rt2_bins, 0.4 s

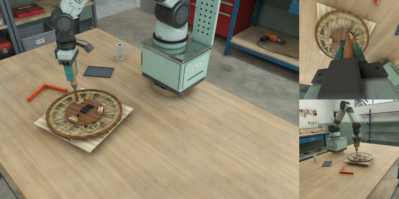R 456 -143 208, 0 -1 -100, -76 -65 1, 34. Camera 889 698 791, -57 -54 -62, -70 71 2

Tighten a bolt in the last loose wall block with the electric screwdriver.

0 128 128 122 128 128 128 254
